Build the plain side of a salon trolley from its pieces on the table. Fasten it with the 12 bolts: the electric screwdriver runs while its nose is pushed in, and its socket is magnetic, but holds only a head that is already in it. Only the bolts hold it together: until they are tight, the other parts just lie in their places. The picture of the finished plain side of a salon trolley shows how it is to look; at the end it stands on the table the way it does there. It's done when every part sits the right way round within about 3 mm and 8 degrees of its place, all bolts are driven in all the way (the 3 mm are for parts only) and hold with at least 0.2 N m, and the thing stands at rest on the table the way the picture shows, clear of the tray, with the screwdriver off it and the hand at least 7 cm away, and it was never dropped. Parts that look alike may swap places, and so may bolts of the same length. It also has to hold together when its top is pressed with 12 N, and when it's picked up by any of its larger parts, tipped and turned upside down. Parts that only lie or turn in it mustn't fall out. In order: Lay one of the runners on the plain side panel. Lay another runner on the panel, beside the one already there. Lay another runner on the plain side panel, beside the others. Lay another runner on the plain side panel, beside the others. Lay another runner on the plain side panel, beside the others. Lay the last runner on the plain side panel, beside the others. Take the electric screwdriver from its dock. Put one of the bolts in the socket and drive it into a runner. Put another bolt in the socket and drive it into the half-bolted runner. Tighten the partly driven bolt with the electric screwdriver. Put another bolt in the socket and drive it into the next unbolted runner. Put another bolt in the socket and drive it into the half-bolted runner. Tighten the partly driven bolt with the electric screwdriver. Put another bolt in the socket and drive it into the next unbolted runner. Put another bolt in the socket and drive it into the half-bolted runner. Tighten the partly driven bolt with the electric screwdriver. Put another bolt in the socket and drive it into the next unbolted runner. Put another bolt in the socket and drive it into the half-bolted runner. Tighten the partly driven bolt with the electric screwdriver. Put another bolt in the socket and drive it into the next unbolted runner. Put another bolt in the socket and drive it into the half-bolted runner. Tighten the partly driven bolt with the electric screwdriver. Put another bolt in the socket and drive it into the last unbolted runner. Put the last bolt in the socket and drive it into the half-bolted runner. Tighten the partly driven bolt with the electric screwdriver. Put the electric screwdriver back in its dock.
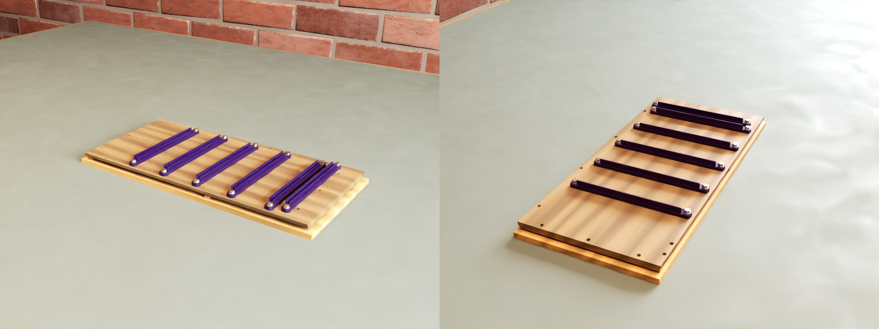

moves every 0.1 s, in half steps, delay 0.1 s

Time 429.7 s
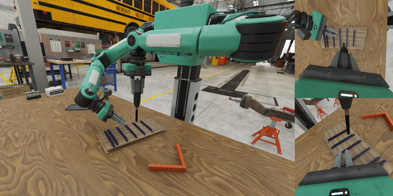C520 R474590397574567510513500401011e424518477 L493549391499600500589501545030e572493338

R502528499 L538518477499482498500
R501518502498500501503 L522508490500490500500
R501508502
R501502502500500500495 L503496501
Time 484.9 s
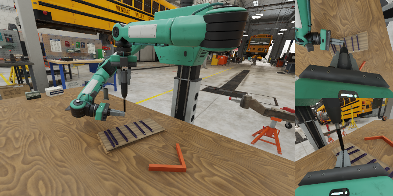C520 R473578403598517513513500401003e433532481 L473539403500600500599500515030e548486347

hold
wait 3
R498498501
R484494499
R467492496499500503500 L503498501500498500500
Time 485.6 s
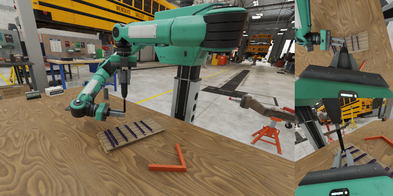C520 R473578403598517513513501401016e433532481 L473540403500600500599500515030e548486347

R462504485500508518500 L511510510500488500500
R467518473501516535500e474470501 L521526521500474500500
R481528469502522546500 L533542533500458500500
R496534469502526550496 L540552538500448500500
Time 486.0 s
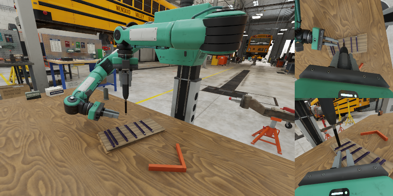C520 R465580399595529507507502400016e429528480 L475543405500600500597500525030e548489348

R501536469500528551500 L536544534500456500500
R498534468499526549497 L524528522500470500500
R498534477499522536500 L512512512500486500500
R499536485500514522500 L506502504500496500500
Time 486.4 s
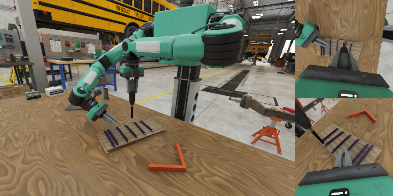C520 R464589391575565489484501401007e423522486 L482553412500600500584500555030e550497349

R499532494500508513500
R502524499
R504514503
hold
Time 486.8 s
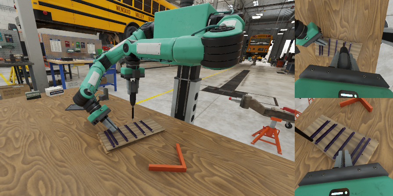C520 R464595390569571485479500402007e424523486 L482553412500600500583500555030e550497349

hold
hold
hold
hold
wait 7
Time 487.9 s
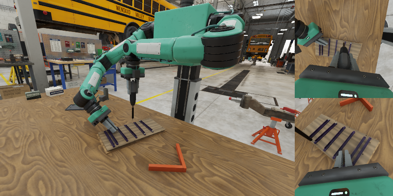C520 R464595390569571485479500402007e424524486 L482553412500600500583500555030e550497349

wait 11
L503498501
L506502504
L507506505
L507506505
L510504506
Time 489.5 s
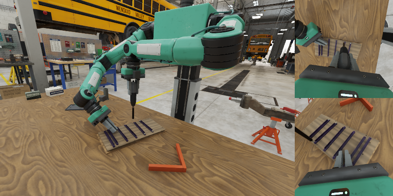C520 R464595390569571485479500402007e424524486 L483554413500600500583500555030e550498349

L510504506
L506506504
L504506500
L504506500
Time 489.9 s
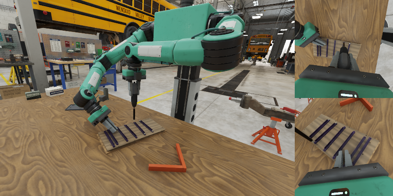C520 R464595390569571485479500402007e424524486 L484556414500600500583500555030e551499349

L503504501
L503502501
L502502499
hold
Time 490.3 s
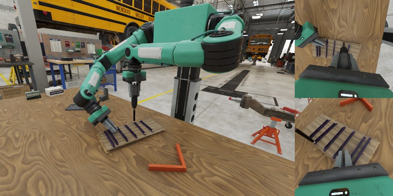C520 R464595390569571485479500402007e424524486 L484558414500600500583500555030e551500350

L499498498
L496498497
L496498497
L496496497
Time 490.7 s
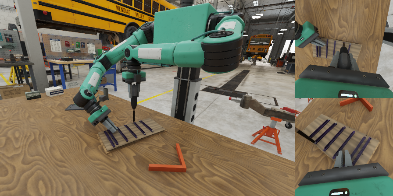C520 R464595390569571485479500402007e424524486 L483559413500600500583500555030e551500350

L496496497
L498496496
L499498498
L502500499
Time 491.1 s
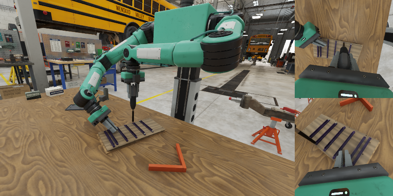C520 R464595390569571485479500402007e424524486 L482559412500600500583500555030e551500350

L503502501
hold
L503498501
L503500501
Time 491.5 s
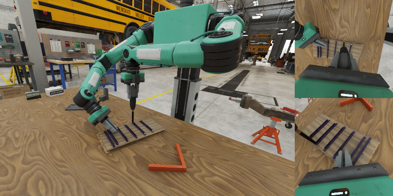C520 R464595390569571485479500402007e424524486 L482559412500600500583500555030e551500350

L503502501
R503498501 L503496501
hold
hold
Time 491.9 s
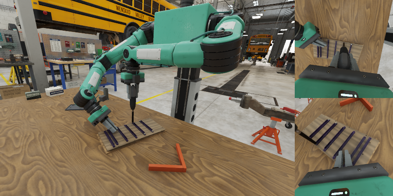C520 R464595390569571485479500402007e424524486 L482559413500600500583500555030e551500350

hold
hold
hold
hold
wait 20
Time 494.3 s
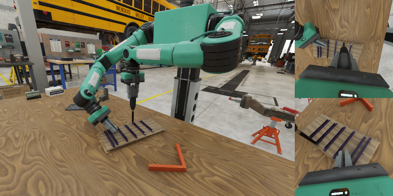C520 R464595390569571485479500402007e424523486 L482559413500600500583500555030e551500350

hold
hold
hold
hold
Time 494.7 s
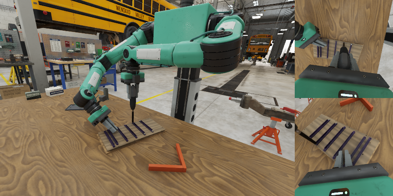C520 R464595390569571485479500402007e424523486 L482559413500600500583500555030e551500350

hold
hold
hold
hold
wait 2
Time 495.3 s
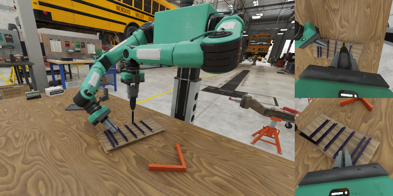C520 R464595390569571485479500402007e424523486 L482559413500600500583500555030e551500350

hold
hold
hold
hold
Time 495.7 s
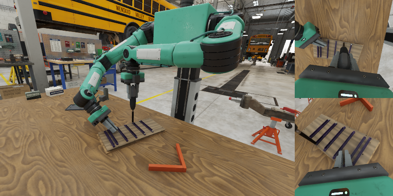C520 R464595390569571485479500402007e424523486 L482559413500600500583500555030e551500350

hold
hold
hold
hold
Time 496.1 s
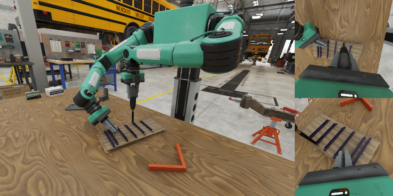C520 R464595390569571485479500402007e424523486 L482559413500600500583500555030e551500350

hold
hold
hold
hold
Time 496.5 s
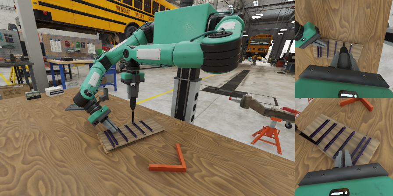C520 R464595390569571485479500402007e424523486 L482559413500600500583500555030e551500350

hold
hold
hold
hold
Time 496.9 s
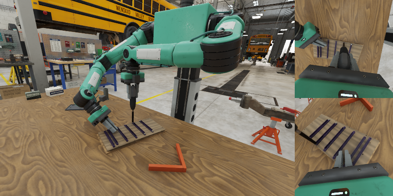C520 R464595390569571485479500402007e424523486 L482559413500600500583500555030e551500350

hold
hold
hold
hold
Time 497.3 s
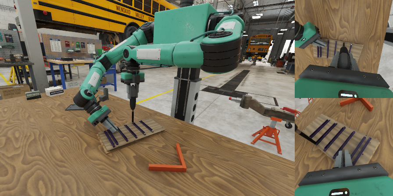C520 R464595390569571485479500402007e424523486 L482559413500600500583500555030e551500350

L502498499
R502502499 L504502498
R502504499 L504506500
L504512500
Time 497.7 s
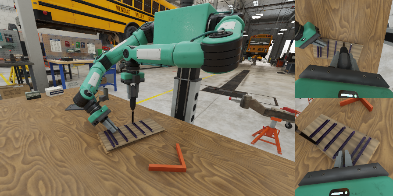C520 R464595390569571485479500402008e424524485 L482560412500600500583500555030e551500350

L503512501
hold
L503508501
hold
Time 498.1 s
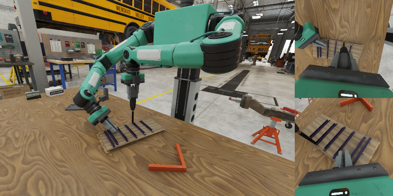C520 R464595390569570485479500402008e424524485 L482560413500600500583500555030e551501350

hold
hold
hold
hold
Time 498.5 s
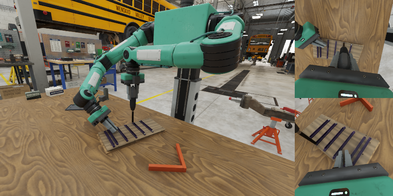C520 R464595390569570485479500402008e424524485 L482561413500600500583500555030e551501350

hold
L502508499
hold
hold
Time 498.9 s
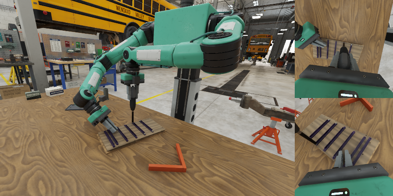C520 R464595390569570485479500402008e424524485 L482561413500600500583500555030e551501350

hold
hold
L504508500
hold
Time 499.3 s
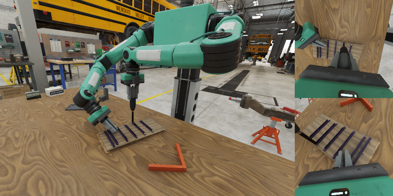C520 R464595390569570485479500402008e424524485 L482561413500600500583500555030e551501350

hold
hold
L503508501
hold
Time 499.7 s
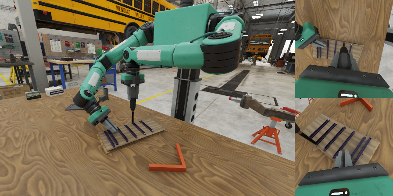C520 R464595390569570485479500402007e424524485 L482561413500600500583500555030e551501350

hold
hold
hold
L504508500
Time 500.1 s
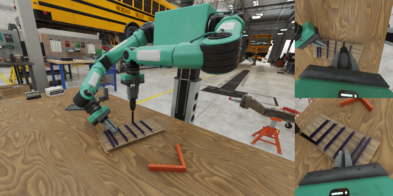C520 R464595390569570485479500402007e424524485 L482561413500600500583500555030e551501350

hold
hold
L502508499
hold
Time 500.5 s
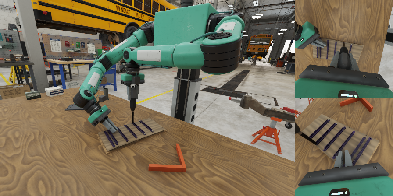C520 R464595390569570485479500402007e424524485 L482561413500600500583500555030e551501350

hold
L504508500
hold
hold
